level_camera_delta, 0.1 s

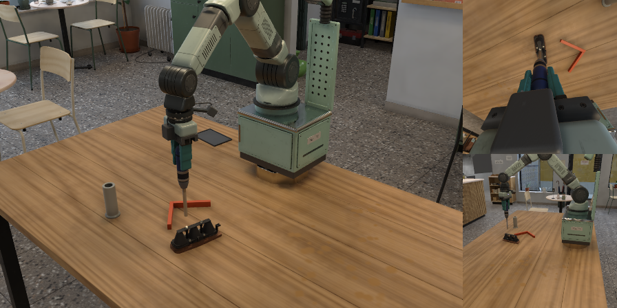R -140 613 1182, -1 100 -1, -57 0 82, 31. Camera 883, -1 45 89, 100 1 0

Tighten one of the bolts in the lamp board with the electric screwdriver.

R500511499500500500469
